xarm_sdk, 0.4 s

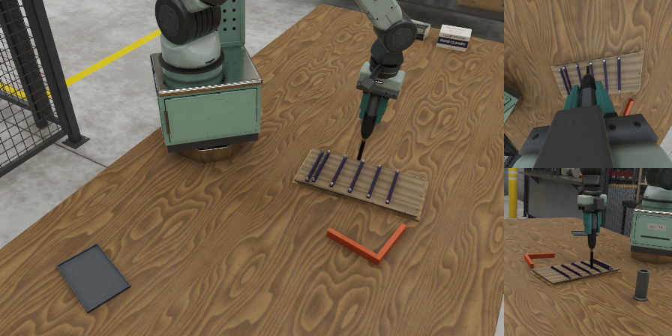R 217 370 180, -8 -1 -100, 62 79 -6, 30. Camera 1068 -147 809, -74 19 -65, 24 97 1
arm.set_servo_cartesian([217.5, 370.3, 179.9, -176.7, -2.9, 141.7])
arm.set_gripper_position(271)

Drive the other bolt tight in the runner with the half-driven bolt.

arm.set_servo_cartesian([199.0, 372.4, 182.0, -179.9, -2.0, 141.8])
arm.set_gripper_position(0)
